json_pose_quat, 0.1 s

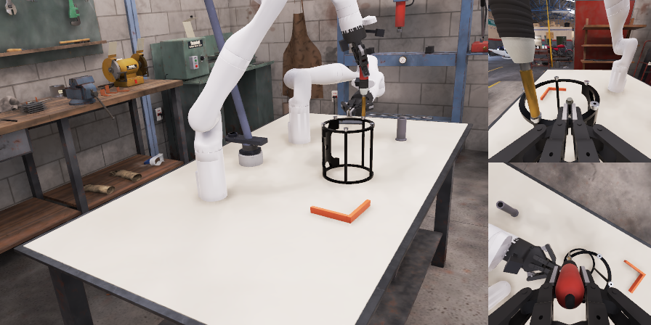R 430 104 368, 24 14 -96, 50 -86 0, 31. L 379 121 209, 2 -99 -15, -100 -2 0, 4. Camera 917 -1345 588, -54 77 -34, 83 55 -8
{"right": {"position": [0.430, 0.104, 0.368], "rotation": [0.035, -0.956, -0.259, -0.135], "gripper": 0.031}, "left": {"position": [0.379, 0.121, 0.209], "rotation": [0.457, 0.542, -0.530, 0.466], "gripper": 0.004}}

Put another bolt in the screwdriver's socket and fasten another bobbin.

{"right": {"position": [0.431, 0.104, 0.358], "rotation": [0.034, -0.956, -0.259, -0.131], "gripper": 0.001}, "left": {"position": [0.379, 0.121, 0.205], "rotation": [0.457, 0.541, -0.531, 0.465], "gripper": 0.000}}
